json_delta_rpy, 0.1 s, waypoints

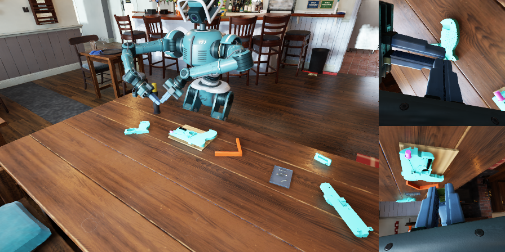R 459 -17 920, -23 70 -67, -91 -41 -12, 11. L 447 7 934, 37 -58 -72, -24 69 -68, 0. Base. Camera 1280 825 1443, -69 -52 -51, -59 80 -3

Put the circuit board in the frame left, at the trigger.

{"right": {"position": {"x": -0.1, "y": -0.3, "z": 0.2}, "rotation": {"roll": 0.0, "pitch": -0.1, "yaw": 0.1}, "grip": 0.19}, "left": {"position": {"x": -0.4, "y": 0.5, "z": 0.8}, "rotation": {"roll": 0.0, "pitch": -0.1, "yaw": -0.1}}, "base": {"forward": 0.0, "left": -0.5, "turn_left": 0.0}}
